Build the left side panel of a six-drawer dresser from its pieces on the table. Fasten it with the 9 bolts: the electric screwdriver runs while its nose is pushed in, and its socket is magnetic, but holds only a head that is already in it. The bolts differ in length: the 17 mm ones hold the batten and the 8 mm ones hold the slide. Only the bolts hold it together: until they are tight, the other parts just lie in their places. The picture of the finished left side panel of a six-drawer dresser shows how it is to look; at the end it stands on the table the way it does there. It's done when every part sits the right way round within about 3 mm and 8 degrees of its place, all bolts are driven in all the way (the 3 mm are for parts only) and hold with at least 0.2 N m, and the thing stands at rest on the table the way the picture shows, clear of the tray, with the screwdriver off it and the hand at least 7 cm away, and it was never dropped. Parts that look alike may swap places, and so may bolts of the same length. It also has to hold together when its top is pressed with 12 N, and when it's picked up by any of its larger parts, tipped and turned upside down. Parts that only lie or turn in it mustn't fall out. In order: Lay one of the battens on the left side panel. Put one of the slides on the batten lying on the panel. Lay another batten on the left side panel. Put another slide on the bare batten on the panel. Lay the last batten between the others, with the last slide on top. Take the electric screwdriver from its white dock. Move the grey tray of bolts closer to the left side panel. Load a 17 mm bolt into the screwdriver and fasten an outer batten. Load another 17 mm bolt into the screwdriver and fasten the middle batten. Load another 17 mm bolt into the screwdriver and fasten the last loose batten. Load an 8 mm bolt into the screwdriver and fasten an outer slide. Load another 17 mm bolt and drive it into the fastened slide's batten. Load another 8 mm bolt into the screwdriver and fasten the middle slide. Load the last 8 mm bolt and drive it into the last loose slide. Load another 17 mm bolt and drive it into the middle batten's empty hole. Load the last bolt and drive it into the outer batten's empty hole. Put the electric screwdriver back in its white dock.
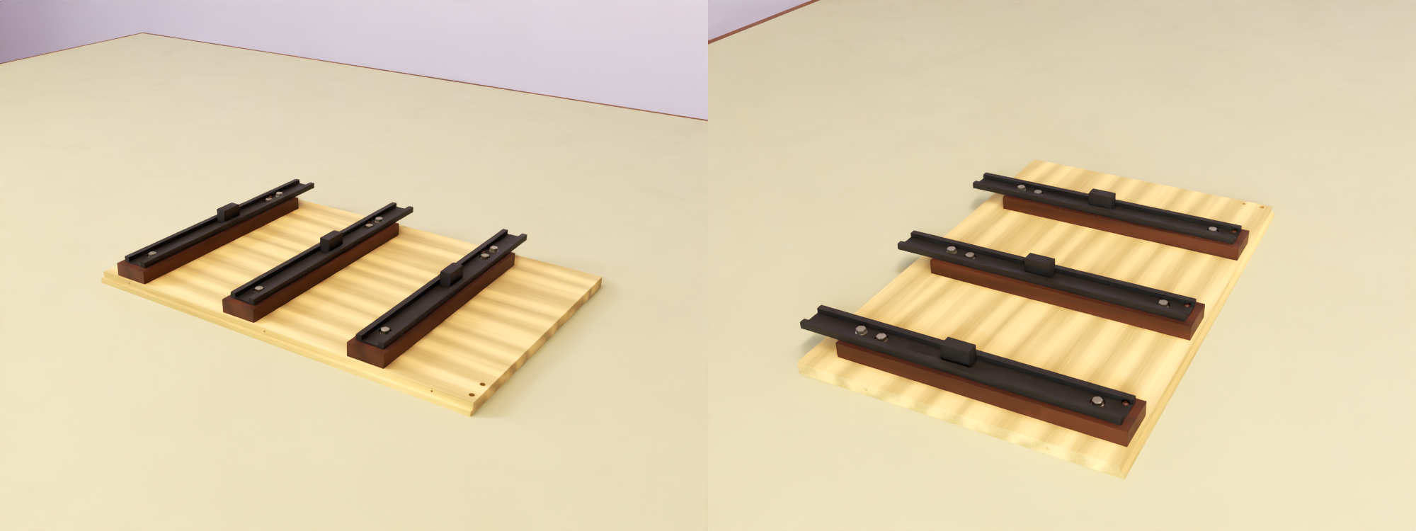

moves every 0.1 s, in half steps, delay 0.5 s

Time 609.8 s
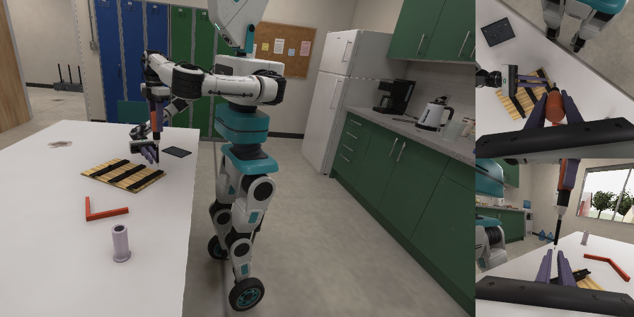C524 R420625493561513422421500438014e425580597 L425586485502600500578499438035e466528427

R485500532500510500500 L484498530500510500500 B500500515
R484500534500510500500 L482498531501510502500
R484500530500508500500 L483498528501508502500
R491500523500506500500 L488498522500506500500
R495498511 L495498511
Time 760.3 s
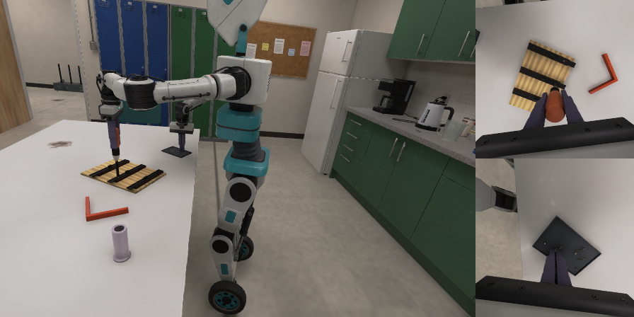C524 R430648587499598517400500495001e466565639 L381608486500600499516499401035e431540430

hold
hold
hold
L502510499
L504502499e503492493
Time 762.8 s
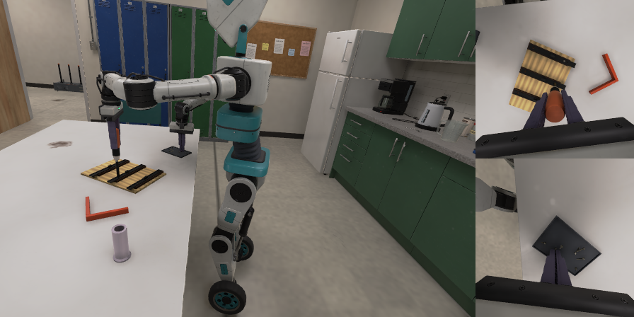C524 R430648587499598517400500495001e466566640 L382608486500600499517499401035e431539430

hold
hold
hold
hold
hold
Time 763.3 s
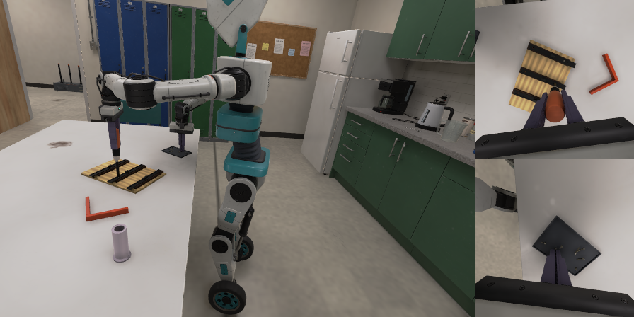C524 R430648587499598517400500495001e466566640 L382608486500600499517499401035e431540430

hold
hold
hold
hold
hold
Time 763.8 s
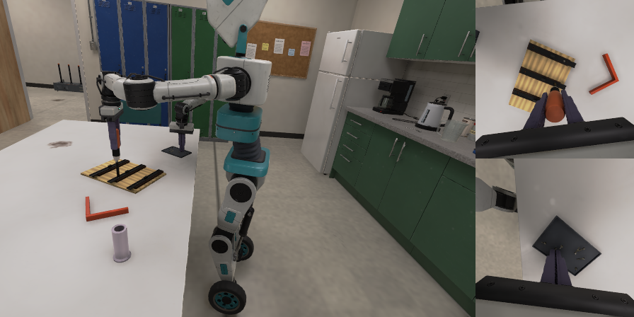C524 R430648587499598517400500495001e466566640 L382609486500600499517499401035e431540430

hold
hold
hold
hold
hold
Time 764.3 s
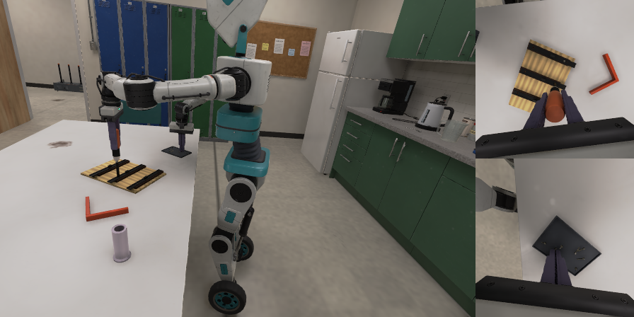C524 R430648587499598517400500495001e466566640 L382609486500600499517499401035e431540430

hold
hold
hold
R500496500
R499486498 L499512498
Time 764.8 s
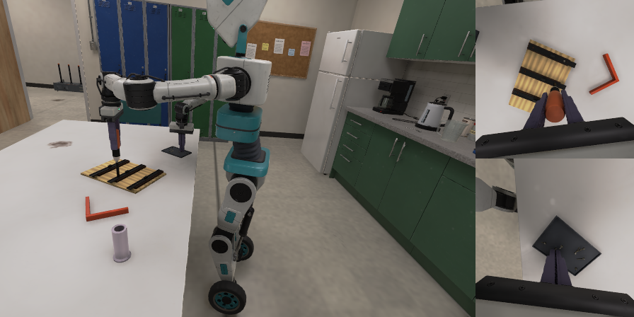C524 R430648587499598517400500495001e466566640 L382609486500600499517499401035e431540430

R497474495496498493500
R498466489487496484500 L499514498
R501464483473494474500
R503466476462490465500
R502470470451490463500
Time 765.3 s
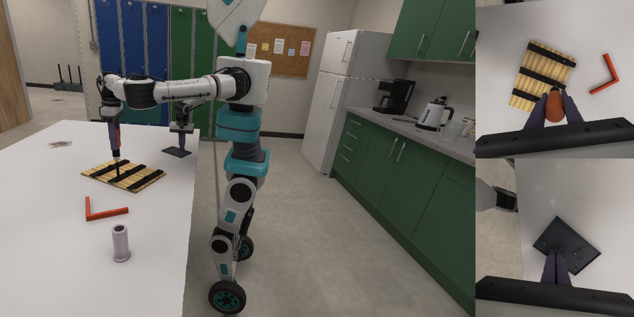C524 R430647587499598517400500495001e466566640 L382609486500600499517499401035e431540430

R497472466443492466500
R493474464436498473500
R489474462435504481500
R486476461433510489500
R485476462433516497500
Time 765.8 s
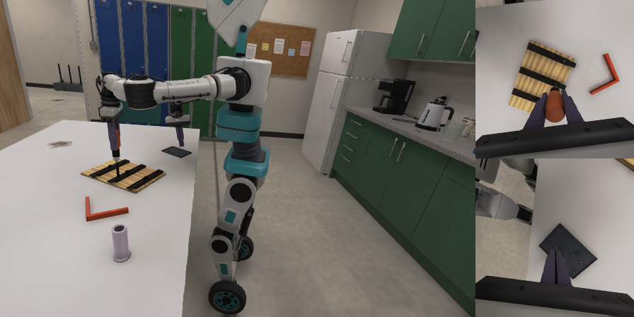C524 R430638582521598496403520486001e466562642 L381609486500600500516500401035e431540430

R480480463438526505500
R476482463443532512500
R473486467448538515500
R472490473454542518500
R475494481468536517500
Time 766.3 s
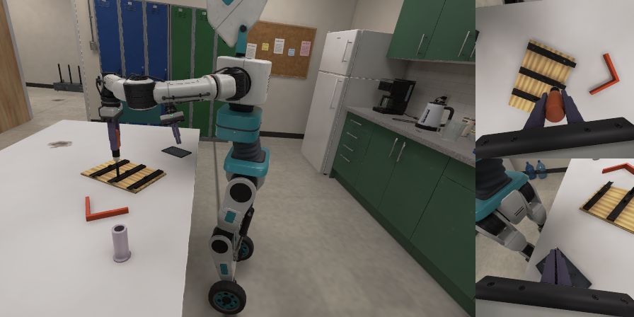C524 R428630572537572442407525473001e470567642 L381609486501600500517500401035e431540430

R481496489480526513500
R488498493490516507500
R496500498497506502500
hold
R500502500
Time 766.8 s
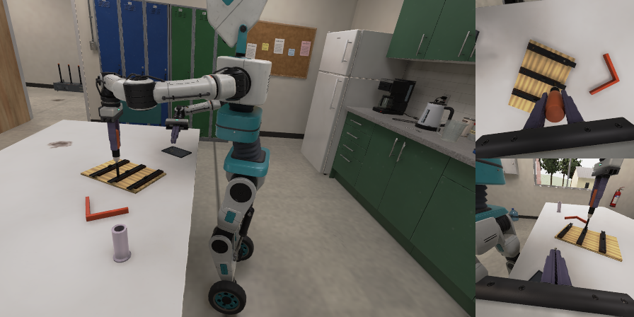C524 R422626564504537407400504497001e486578645 L381609486500600500517500401035e431540430

hold
hold
hold
hold
hold
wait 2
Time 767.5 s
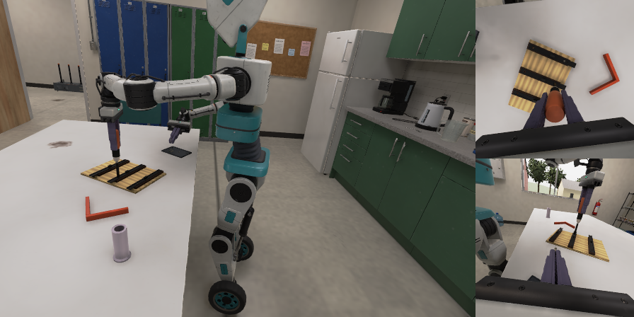C524 R420626563493531405400500507001e493582646 L381609486500600500516500401035e431540430

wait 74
L500510500501498502500
L499508498
L499504498500496500500
L499498498500494500500
L502486499501494502500
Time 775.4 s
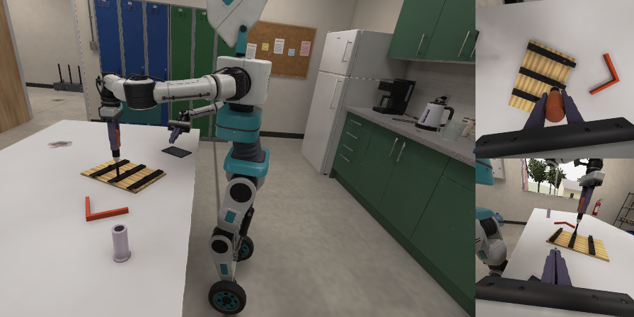C524 R420626563494531405400500507001e493582646 L381609486500600500516500401035e431540430

L503470501
L504450507
L507442517
L518452541499504498500
L528466563497508499500
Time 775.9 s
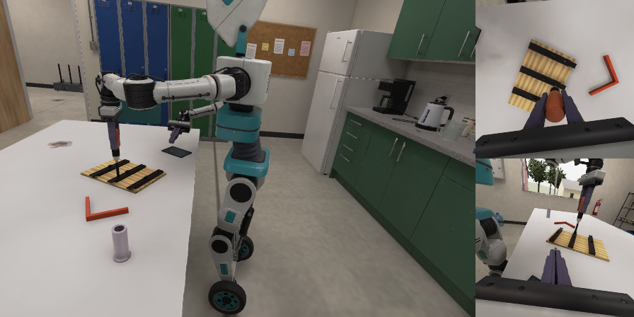C524 R420626563494531405400500507001e493582646 L381608486500600500520500402035e431540430

L535474578498508501500
L537474581501508502500e479486540
L540474579502510499500
L542474578502510499500
L541474581502510499500
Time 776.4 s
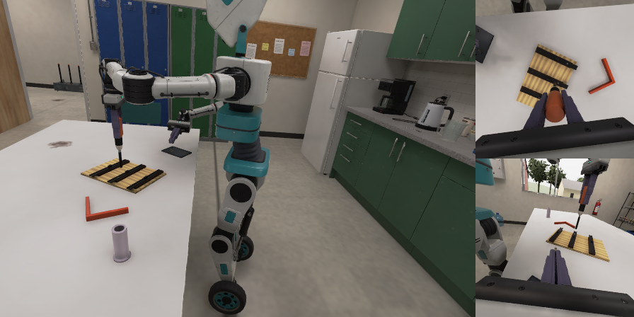C524 R420626563494531405400500507001e493582646 L384597492500600500519500402035e430536431

L541476583500510500500
L539480584500510500500
L536482584500510500500e485484568
L537480581500510500500
L541478581502510499500
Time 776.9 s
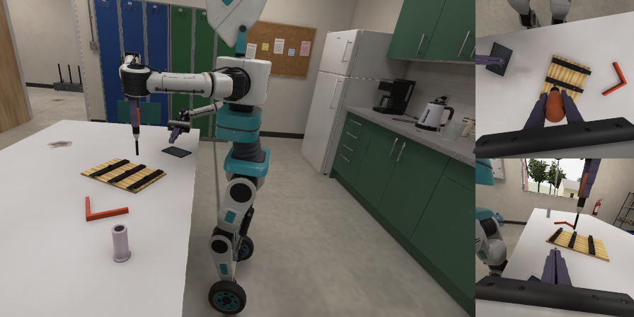C524 R420626563494531405400500507001e493582646 L395590513500600500510500401035e424533443

L540480579502510499500
L535480578501508502500
L533482572501508502500
L533486564
L528496553502504499500
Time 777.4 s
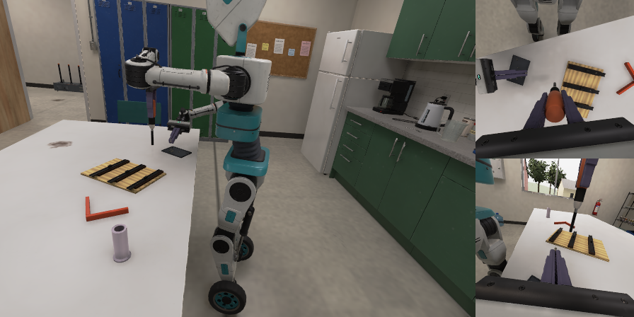C524 R420626563494531405400500507001e493581645 L405585536500600499501499400035e419530462

L522502543
L517504532e506494527
L512504521
L507500510
hold
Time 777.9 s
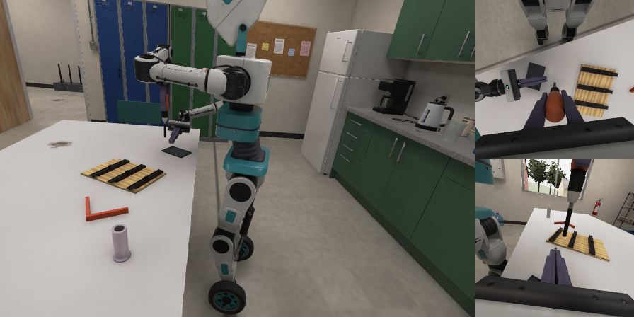C524 R420626563494531405400500507001e493581645 L415581556500600499494499400035e419527481

hold
hold
hold
hold
hold
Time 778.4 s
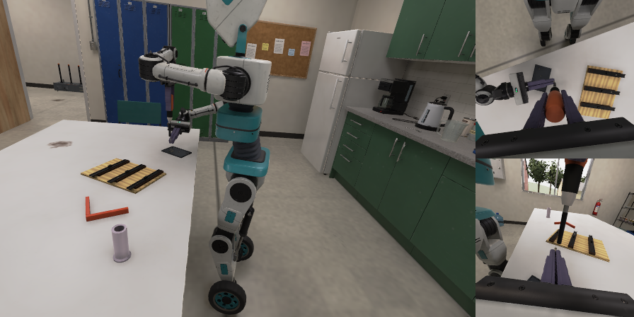C524 R420626563494531405400500507001e493581646 L418582562500600500493500400035e421526489

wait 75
L503500501
L506504501
L507510503
L506512501
L503512501
L500510500
L500506500
R500498500
hold
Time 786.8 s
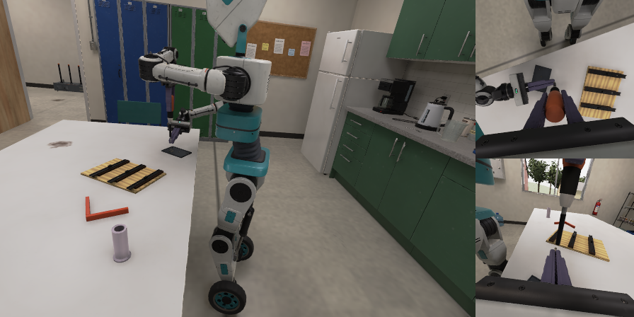C524 R420626563494531405400500507001e493581646 L419583562500600500493500400035e421527489

hold
hold
hold
hold
R500498500497500499500
hold
